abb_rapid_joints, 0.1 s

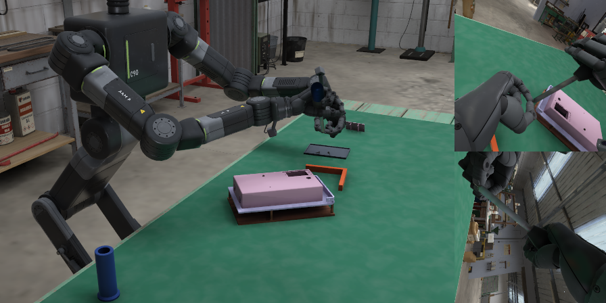R joints 56 1 -69 74 -45 -32 32, 638 150 256, 98 0 -21, 11 86 49, 0, tips 17 50 122, 24 59 125, 6 51 124, -10 38 75, -22 36 72. L joints 34 38 -18 73 95 -61 15, 565 238 153, -10 -88 -47, -99 5 12, 0, tips 17 -39 106, 19 -51 108, 6 -45 63, -10 -43 56, -22 -42 51. Torso joints 309. Base. Camera 1086 -1271 719, -46 81 -37, 87 49 -1
T_ROB_R: MoveAbsJ [55.5,1.4,-68.7,73.9,-44.6,-31.6,32.0], vmax, fine, tool0;
T_ROB_R: g_MoveTo 0.0;
T_ROB_R: Set_thumb [17.2,50.2,122.1];
T_ROB_R: Set_index [23.8,58.7,125.0];
T_ROB_R: Set_middle [5.9,50.9,124.0];
T_ROB_R: Set_ring [-9.7,37.6,74.6];
T_ROB_R: Set_little [-22.4,36.0,72.5];
T_ROB_L: MoveAbsJ [34.3,38.3,-18.3,72.8,95.3,-60.6,15.1], vmax, fine, tool0;
T_ROB_L: g_MoveTo 0.0;
T_ROB_L: Set_thumb [16.8,-39.2,106.0];
T_ROB_L: Set_index [19.1,-51.3,107.9];
T_ROB_L: Set_middle [6.5,-44.6,62.5];
T_ROB_L: Set_ring [-9.8,-42.7,56.0];
T_ROB_L: Set_little [-22.2,-42.2,51.0];
Set_torso [309.3];
Set_base [0.0,0.0,0.0];

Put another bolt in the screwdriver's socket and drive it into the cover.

T_ROB_R: MoveAbsJ [55.2,0.8,-68.6,73.5,-45.4,-32.2,32.2], vmax, fine, tool0;
T_ROB_R: g_MoveTo 0.4;
T_ROB_R: Set_thumb [18.0,59.7,118.0];
T_ROB_R: Set_index [22.6,53.3,123.3];
T_ROB_R: Set_middle [5.7,46.4,121.8];
T_ROB_R: Set_ring [-9.9,40.3,66.3];
T_ROB_R: Set_little [-21.4,39.4,59.7];
T_ROB_L: MoveAbsJ [34.4,38.4,-18.5,73.6,95.1,-60.5,15.9], vmax, fine, tool0;
T_ROB_L: Set_thumb [19.8,-52.8,97.4];
T_ROB_L: Set_index [22.2,-38.4,99.4];
T_ROB_L: Set_middle [6.4,-44.6,63.4];
T_ROB_L: Set_ring [-9.9,-42.8,55.8];
T_ROB_L: Set_little [-22.0,-42.3,51.1];
